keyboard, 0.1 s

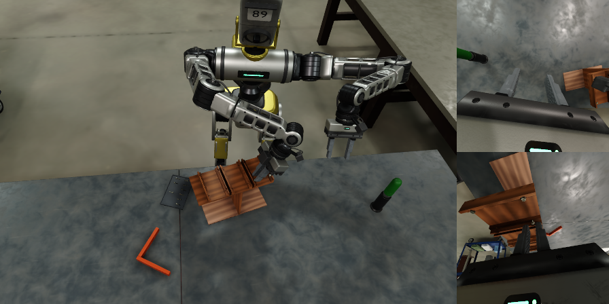R 127 893 606, -44 89 -14, 34 2 -94, 13. L 394 818 644, -2 91 -42, -100 0 4, 50. Base. Camera 1880, 2 78 62, 100 -3 0

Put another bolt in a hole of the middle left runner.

R> a9 r8 w3 k1 l1
